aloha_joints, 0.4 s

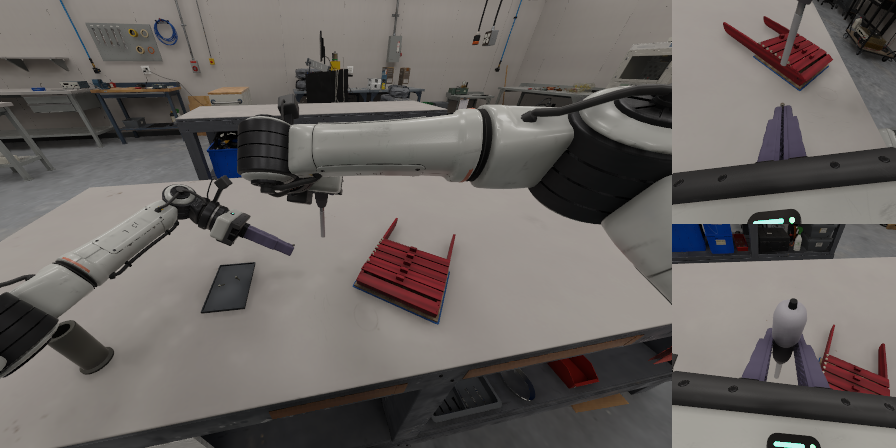R joints 110 -2 -97 82 -125 89 95, 611 49 237, 82 -14 -56, -17 -99 0, 30. L joints 64 38 -54 61 -59 80 -51, 578 138 85, 0 -86 -50, -89 -23 38, 2. Torso joints 233. Base. Camera 158 3 459, 82 3 -57, 4 -100 0
[1.115, 0.667, -0.946, 1.060, -1.031, 1.400, -0.891, 0.01, 1.918, -0.040, -1.696, 1.433, -2.185, 1.556, 1.664, 0.23, 0.233, 0.000, 0.000, 0.000]

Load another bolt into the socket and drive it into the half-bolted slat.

[1.015, 0.478, -0.799, 0.843, -0.918, 1.399, -1.468, 0.00, 1.919, -0.040, -1.695, 1.434, -2.185, 1.558, 1.664, 0.15, 0.233, 0.000, 0.000, 0.000]
